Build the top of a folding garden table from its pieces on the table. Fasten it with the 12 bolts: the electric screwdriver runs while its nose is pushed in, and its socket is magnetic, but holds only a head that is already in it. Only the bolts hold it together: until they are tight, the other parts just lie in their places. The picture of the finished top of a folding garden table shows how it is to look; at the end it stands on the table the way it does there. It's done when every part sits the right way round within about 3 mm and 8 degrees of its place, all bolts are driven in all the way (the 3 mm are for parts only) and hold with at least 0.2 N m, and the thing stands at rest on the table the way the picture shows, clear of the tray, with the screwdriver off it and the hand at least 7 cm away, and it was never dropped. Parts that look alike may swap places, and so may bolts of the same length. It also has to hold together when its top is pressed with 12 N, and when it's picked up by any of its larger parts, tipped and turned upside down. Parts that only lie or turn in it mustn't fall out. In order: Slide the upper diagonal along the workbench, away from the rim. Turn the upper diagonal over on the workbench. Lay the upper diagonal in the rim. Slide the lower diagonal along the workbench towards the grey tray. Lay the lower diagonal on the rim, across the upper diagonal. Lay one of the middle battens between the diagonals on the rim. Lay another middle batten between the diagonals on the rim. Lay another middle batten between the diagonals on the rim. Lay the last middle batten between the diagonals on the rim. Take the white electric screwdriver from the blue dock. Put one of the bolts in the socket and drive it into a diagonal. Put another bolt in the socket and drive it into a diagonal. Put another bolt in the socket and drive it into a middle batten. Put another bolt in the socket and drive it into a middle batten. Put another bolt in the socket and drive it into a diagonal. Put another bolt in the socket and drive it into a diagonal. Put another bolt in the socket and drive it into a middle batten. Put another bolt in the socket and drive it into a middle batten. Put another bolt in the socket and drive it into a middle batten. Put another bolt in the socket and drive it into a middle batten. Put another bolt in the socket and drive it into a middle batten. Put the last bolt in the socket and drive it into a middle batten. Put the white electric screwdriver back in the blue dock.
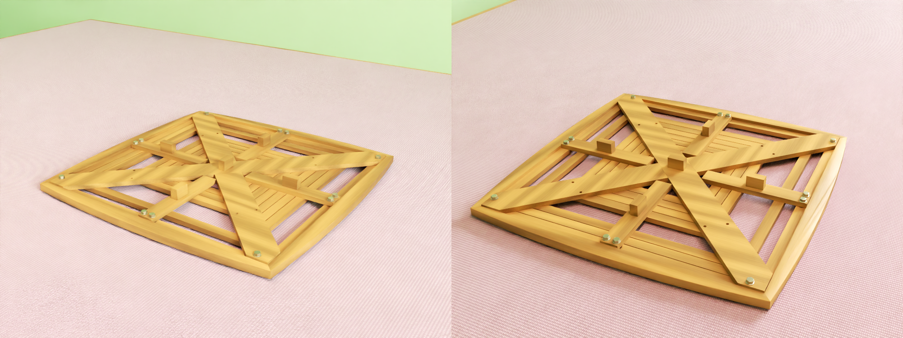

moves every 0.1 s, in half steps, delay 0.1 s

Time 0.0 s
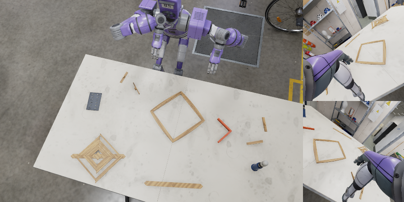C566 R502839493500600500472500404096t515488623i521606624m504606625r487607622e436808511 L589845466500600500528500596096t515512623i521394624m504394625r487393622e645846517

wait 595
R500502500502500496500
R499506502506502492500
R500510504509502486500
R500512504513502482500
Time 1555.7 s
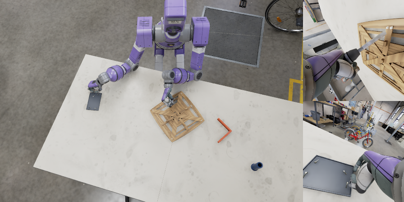C566 R375915454494598480405500530003t517534606i518559608m507544574r490540566e448900507 L525882407558535426581466548000t535436602i520461567m505462566r490465560e570895479

Lr499492494
hold
Lm500493493
hold
hold
hold
hold
hold
hold
Lr500492494
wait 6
Lm499492494
Lr499493493
hold
hold
hold
Lm500492494
hold
hold
hold
hold
hold
Lm501492493
hold
hold
hold
hold
hold
Lm499492494
Lr500492494
hold
hold
hold
hold
hold
Lr499492494
hold
hold
hold
hold
Lm500493493
hold
hold
Re494500508
Re469494532 Lr499493493
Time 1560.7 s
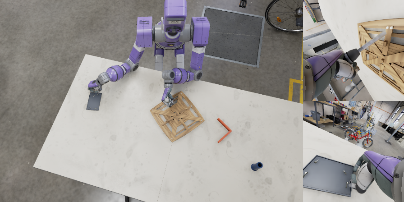C566 R375915454494598480405500530003t517534606i518559608m507544574r490540566e448900507 L525882407558535426581466548000t535436602i520461567m505462566r491465560e570895479

Re443484555
Re429472566
R499500502500500500500e426462562 Lm501492494
Re427454556
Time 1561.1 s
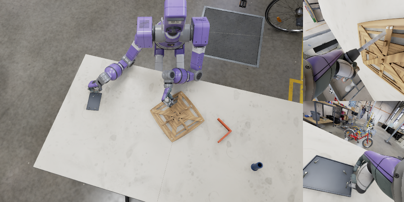C566 R375915454493598480405500530003t517534606i518559608m507544574r490540566e438897516 L525881407558535426581466548000t535436602i520461567m505463566r490465560e570895479

Re429446551
Re431438542
Re432432536
Re435426529 Lm499492493
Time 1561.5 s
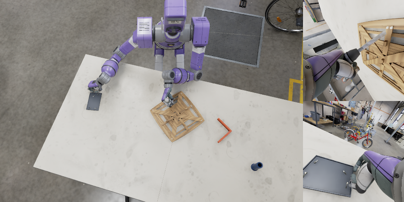C566 R375915454493598480405499530003t517534606i518559608m507544574r490540566e420883529 L525882407558535426581466548000t535436602i520461567m506462566r490465560e570895479

Re447430519
R500498500
hold
hold
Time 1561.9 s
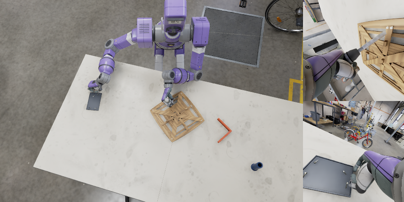C566 R375915454493598480405499530003t517534606i518559608m507544574r490540566e413874531 L525881407558535426581466548000t535436602i520461567m505462566r490465560e570895479

hold
Lm500492494
Lr500492494
hold
R498502490t500502499i500498499e494492493
R494504475500498500500t500504498i500496498m500500497r500500497
R490508469502498501500
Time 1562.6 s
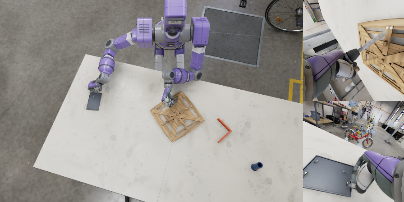C566 R375915453493598480405500530001t517535606i518558608m507544574r490540566e413873529 L525881407558535426581466548000t535436602i520461567m505462566r491465560e570895479

R492514474m500500497r500500497
R496518485t500499501i500502501m499500502r500500502
R500516496t500498502
R500510500 Lr499492494
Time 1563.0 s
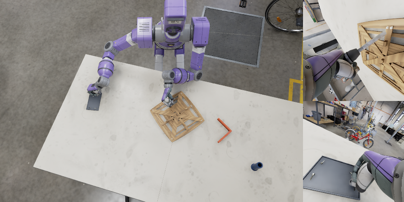C566 R373918448493598481404499529000t518537605i519557607m506544572r490540564e413874525 L525882407558535426581466548000t535436602i520461567m505462566r491465560e570895479

Rm500500501
hold
hold
R500500500
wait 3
R500502500
Lm500493493
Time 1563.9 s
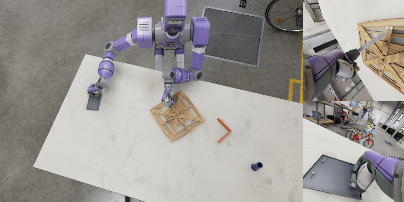C566 R373919448493598481404499529000t517536607i519558607m506544574r490540566e413874525 L525882407558535426581466548000t535436602i520461567m505462566r490465560e570895479

Rt500501500
Rt500502499i500499500 Lr499493493
R500502500t500504498i500497499m500500498r500501498
Rt500504498i500496498m500500497r500500497
Rm500500497r500500497
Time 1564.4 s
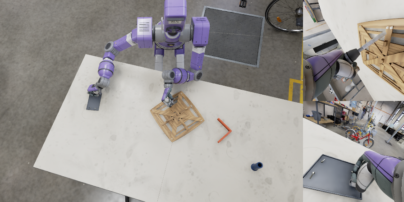C566 R373920448493598481404499529000t518538605i519557607m506544573r490540565e413874525 L525882407558535426581466548000t535436602i520461567m505463566r490465560e570895479

Rt500502499m500500497r500500497
Ri500498500m500500497r500500497
R500502500t500502500m500500497r500500497
Rm500500497r500500497
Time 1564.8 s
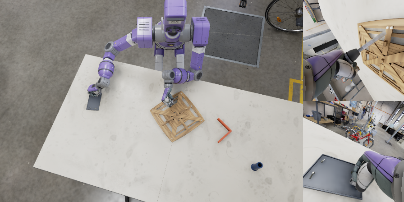C566 R373920448493598481404499529000t517540605i519555606m506544569r490540561e413874525 L525882407558535426581466548000t535436602i520461567m505463566r490465560e570895479

Rt501503499i501497499m500500497r500501497 Lm500492494
Rm500500497
R500502500m500500497r500501498 Lr499492494
Rt500503499i500497499m500501498r500501498
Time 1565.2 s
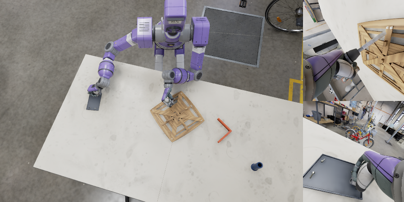C566 R373920448493598481404499529000t518541605i520554607m506544565r490541558e413874525 L525882407558535426581466548000t535436602i520461567m506462566r490465560e570895479

Rm500501498
Rr500501499
R500504500
Rr500501500
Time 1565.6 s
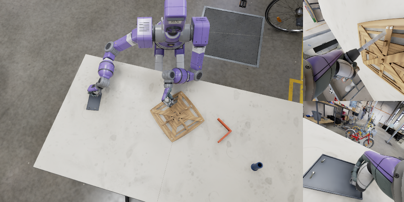C566 R373920448493598480404499529000t518541605i519554607m506545563r490542556e413874525 L525882407558535426581466548000t535436602i520461567m506462566r490465560e570895479

R500502500 Lr500492494
hold
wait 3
Re576592476
hold
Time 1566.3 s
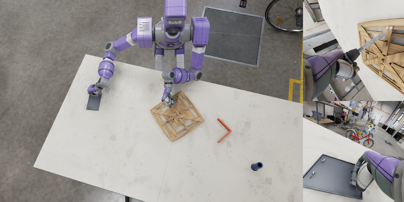C566 R373919447493598480404499529000t518541605i519554607m506545563r490543556e418880524 L525881407558535426581466548000t535436602i520461567m506462566r491465560e570895479

R505508504501500498500i501496498 L500500500
hold
R500500500 L499498502
R505488498500498500500 L500490500499500502500r499493493
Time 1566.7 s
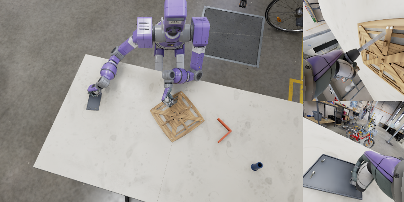C566 R373920448494598480404500529000t518541605i519554607m506545563r490543556e423886522 L525881407558535426581466548000t535436602i520461567m506462566r491465560e570895479

R514476493497492501500 L501484498498500504500
R530472488494482504500t500504499 L499480497496500509500
R547478480490472506500 L499480497491500514500
R560482477488466506500 L498480495488500516500e520496496
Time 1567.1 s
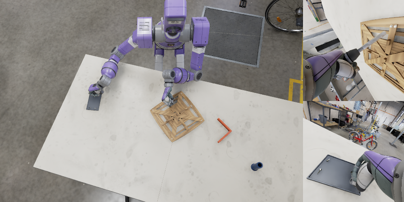C566 R379915445494597476402498517000t518541606i519554608m506545563r490543556e423886525 L525878406556535425583472549000t535436602i520461567m506462566r490465560e570895479

R560482476487464505500 L500480491487498518500e531490486
R561484474488464503500 L500480491486498520500e535486481
R561488474487464500500 L499480493486500520500e531490486
R559488473487464500500 L497480492486500520500
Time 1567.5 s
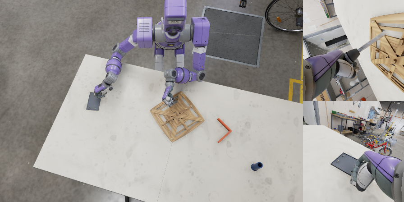C566 R392912439499594466400496492000t518541606i519554608m506545563r490543556e425887531 L525874404552534422585489552000t535436602i520461567m506462566r490465560e576893476

R559486475485464499500 L497478492488500521500
R557486474486464498500 L499480493488500521500
R559484473486462498500e495492520 L501480494486500520500e513502504
R559484473487462496500 L499480493486498520500e520496496
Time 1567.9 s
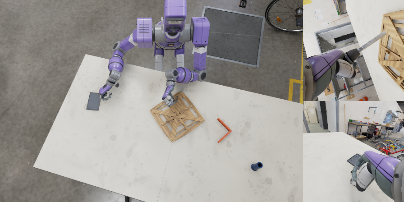C566 R405909434509590458406494467000t518541606i519554608m506545563r490543556e425887536 L524870402548533419585506552000t535436602i520461567m506462566r490465560e578894477

R559484475487464496500 L499478493486498520500e521490488
R557486474487464494500 L497480492488500521500i500492490m500493493r499492494
R558486472488462492500 L499478493488500521500
R557486474488464492500 L499478493488500521500
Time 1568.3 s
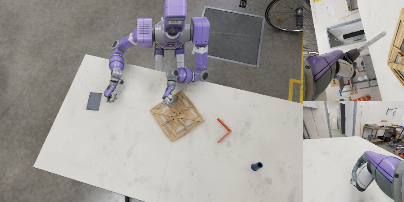C566 R418906428524586455418493444000t517541606i519554608m506545563r490543556e423885537 L524866401544532416582524552000t535436602i520462566m506463566r490465560e581893476

R557486474489464490500 L501478494488500521500
R559486475490464489500 L501480494488500521500
R557486474490464489500 L499480493488498521500e502504505
R559486475490462489500 L499480493488498521500i501492491e509496495
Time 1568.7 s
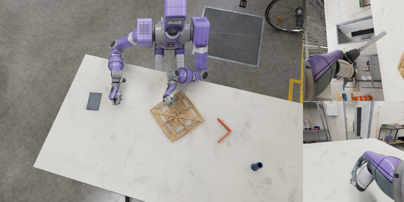C566 R430903422541580457434494425000t517541606i519554608m506545563r490543556e420881536 L523861399540530413577540549000t535436602i520462566m506463566r490465560e581894478

R559484473493462488500 L499478493488500521500r500492494e513492491
R556486471495464487500t501503498 L499478493488500521500
R557484469495464487500 L497480492488500521500
R554484470495464487500 L498482495489498519500
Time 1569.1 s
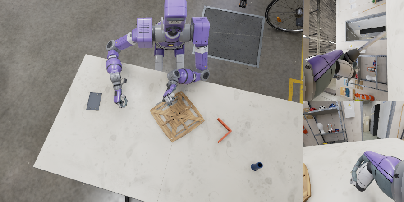C566 R442900418556575466453495412000t518541606i519554608m506545563r490543556e416877531 L523857398536528411571554546000t535436602i520462566m506463566r491465560e582894477

R556484471495464487500 L500482496490498517500e494504504
R557484469498464486500 L500484496492500516500
R559486468500464487500 L500488496494500513500
R559486468500464487500 Lm500492494
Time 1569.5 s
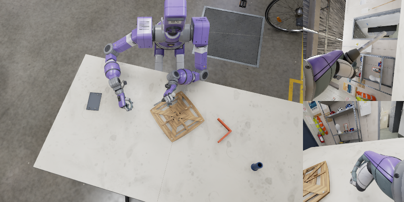C566 R456896411572568483480496402000t518541606i519554608m506545563r490543556e413874517 L523854396533526409563565542000t535436602i520462566m506463566r491465560e580895478

R561486469501462485500 Li501492491
R564484468502462486500
R562486468503466488500
R550488473504472491500
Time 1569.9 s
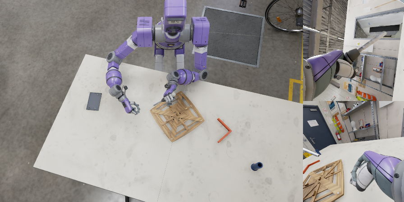C566 R467893406579561501503498400000t518541606i519554607m506545563r490543556e418877505 L523854396533525409563566541000t535436602i520461567m506462566r491465560e580895478

R538490480503478493500
R520494490 Lm499492494
hold
hold
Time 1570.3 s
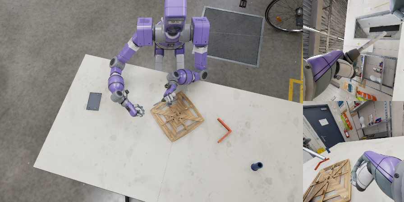C566 R474891403581558512515500401000t518541606i519554607m506545563r490543556e424878494 L523854396533525409563566541000t535436602i520461567m505462566r491465560e580895478

Lr499493494
hold
hold
Lm500492494
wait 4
Lm501492493
hold
hold
hold
Lr499493493
hold
hold
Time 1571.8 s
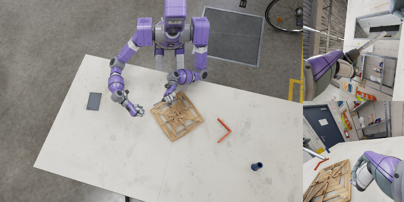C566 R474891403581558512515500401000t518541606i519554607m506545563r490543556e424878494 L523854396533525409563566541000t535436602i520462567m505462566r490465560e580895478

Lm499492494
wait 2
Lr500492494
L496502500
L486512498496506500500
L471522495489510499500
L458534491486514498500
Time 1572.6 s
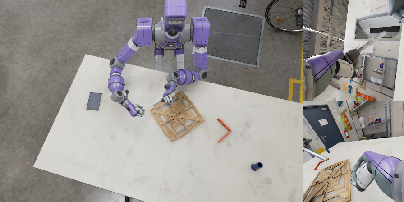C566 R474891403581558512515500401000t518541606i519554607m506545563r490543556e424878494 L520856396530522407564567537000t535436602i520461567m505462566r491465560e580896480

L447538490483516499500
L449540491487514498500
L457534493494510499500e486502502
L468526493m500493493
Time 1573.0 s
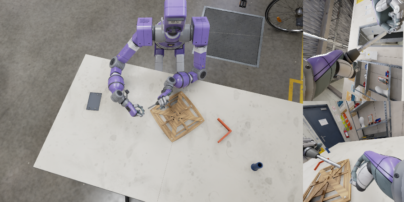C566 R474891403581558512515500401000t518541606i519554607m506545563r490543556e424878494 L509863393522513403568569525000t535436602i520462567m505462566r491465560e578897482

L476520495
L487512498
L496504500
R500498500 L500498500
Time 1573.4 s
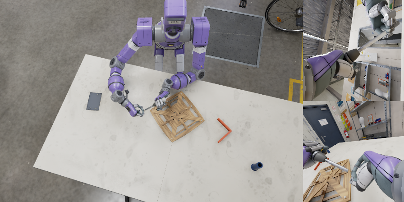C566 R474891403581558512515500401000t518541606i519554607m506545563r490543556e424878494 L506866393521513403568569524000t535436602i520462567m505463566r491465560e575897482

Lm501492494
hold
hold
hold
hold
hold
Lm499492494r499492494
hold
hold
hold
hold
hold
Lm500493493
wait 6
Lr499493493
hold
hold
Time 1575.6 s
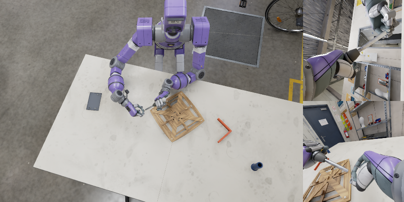C566 R474891403581558512515500401000t518541606i519554607m506545563r490543556e424878494 L506866393521513403568569524000t535436602i520462567m505463566r490465560e575897482

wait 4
R501498503 Lr499492494
R505496504t500502499i500497498 Lm501492494
R506494505m500500501
R507492503r500500501
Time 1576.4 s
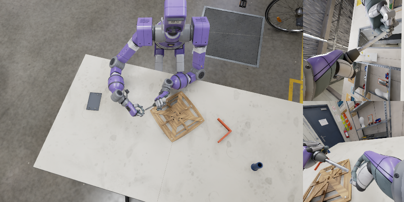C566 R474891403581558512515500401000t518541606i519554607m506545563r490543556e423878494 L506866393521513403568569524000t535436602i520462567m505463566r490465560e575897482

R506494501 Lm500492494
R503496499m500500501r500499501
R501498498
R501498498m500500501 Lr500492494
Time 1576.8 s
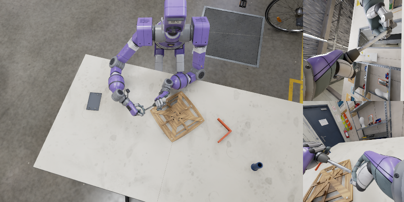C566 R476890404581558512515500401000t518541606i519554607m506545564r490543557e423878494 L506866393521513403568569524000t535436602i520462567m506462566r490465560e575897482

R502498501
Rm500500501r500500501
R501500503 L500500500500500500500
R498500504 Lm499492494
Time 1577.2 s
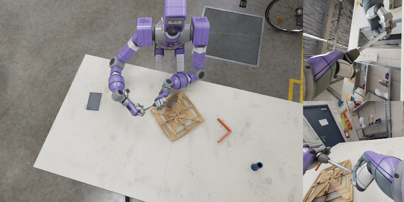C566 R476889404581558512515500401000t518541606i519554607m506545564r490542558e423878494 L506866393521512403568569524000t535436602i520461567m506462566r491465560e575897482

R498498504
hold
R498498499
R499498497
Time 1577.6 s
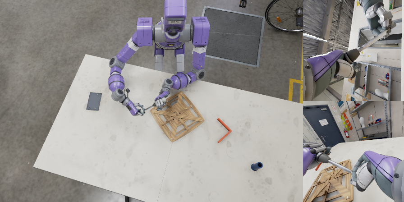C566 R476889404581558512515500401000t518541606i519554607m506545565r490542558e423878494 L506866393521512403568569524000t535436602i520461567m505462567r491465560e575897482

hold
hold
R502500501
hold
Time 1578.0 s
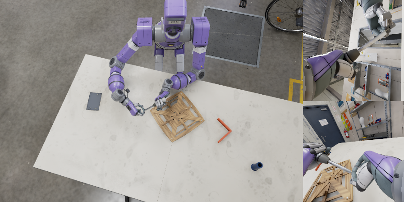C566 R475889404581558512515500401000t518541606i519554607m506545565r490542558e423878494 L506866393521512403568569524000t535436602i520461567m505462567r491465560e575897482

R504498502 Lm500493493
R502500501 Lr499493493
R496504498
R494508499
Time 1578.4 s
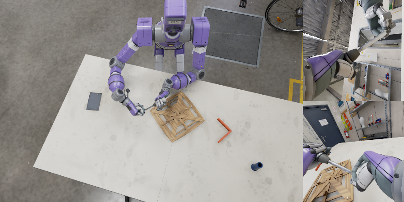C566 R476889404581558512515500401000t517541606i519554607m506545565r490542558e423878494 L506866393521512403568569524000t535436602i520462567m505463566r490465560e576897482

R492508498
R492510498 Lm501492494
R492508498
R494504499 Lr499492494
